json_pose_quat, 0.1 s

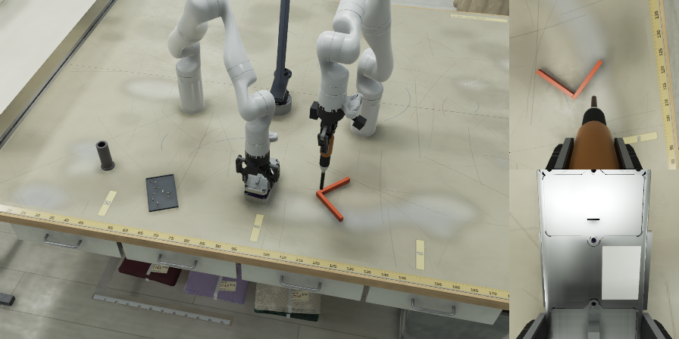R 463 15 72, 1 1 -100, 12 99 1, 74. L 482 220 300, 0 0 -100, 98 -19 0, 36. Camera 1592 258 1328, -68 -15 -72, -21 98 -1
{"right": {"position": [0.463, 0.015, 0.072], "rotation": [0.004, 0.062, 0.998, 0.004], "gripper": 0.074}, "left": {"position": [0.482, 0.220, 0.300], "rotation": [0.000, 0.771, 0.636, 0.002], "gripper": 0.036}}

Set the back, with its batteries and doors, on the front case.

{"right": {"position": [0.463, 0.016, 0.069], "rotation": [0.017, 0.062, 0.998, 0.014], "gripper": 0.060}, "left": {"position": [0.482, 0.220, 0.302], "gripper": 0.000}}
